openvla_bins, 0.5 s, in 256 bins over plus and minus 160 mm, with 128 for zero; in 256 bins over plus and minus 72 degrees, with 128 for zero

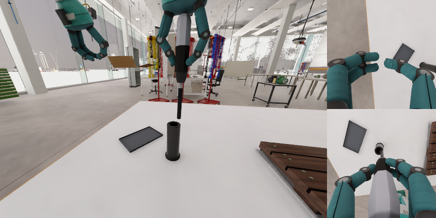R 41 -115 251, 1 93 37, 95 11 -29, 18, tips 0 -18 144, 12 16 146, -12 20 146. L -228 -173 380, 13 71 69, 95 10 -28, 8, tips 0 13 129, 12 -12 131, -12 -12 131. Base. Head 18 20. Camera 259, 0 -94 -34

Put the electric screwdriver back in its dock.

120 149 139 128 128 127 7 128 128 128 128 128 128 128 128 128 128 128 128 128 128 128 17 128 128 128 128 128 128 128 128 128 128 128 128 128 128
